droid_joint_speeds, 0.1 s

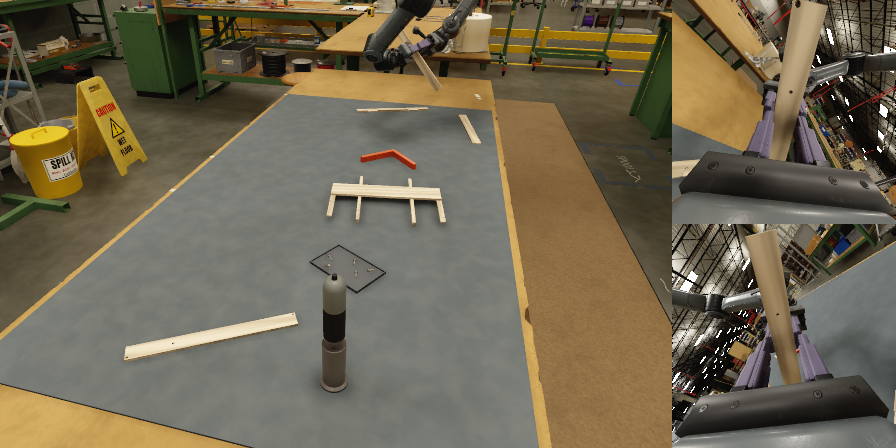R joints 28 36 -95 73 7 53 -104, 301 -21 252, 0 100 0, 71 0 -71, 41. L joints 10 27 -49 66 -54 44 -147, 301 14 252, 0 -100 0, -71 0 71, 30. Torso joints 709. Base. Camera -541 1694 626, 49 -68 -54, -81 -59 1

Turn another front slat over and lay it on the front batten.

[0.00, -0.04, 0.00, 0.00, 0.00, -0.04, 0.00, 0.57, 0.00, 0.00, 0.00, 0.00, 0.00, 0.00, 0.00, 0.71, 0.000, 0.000, 0.000, 0.00]
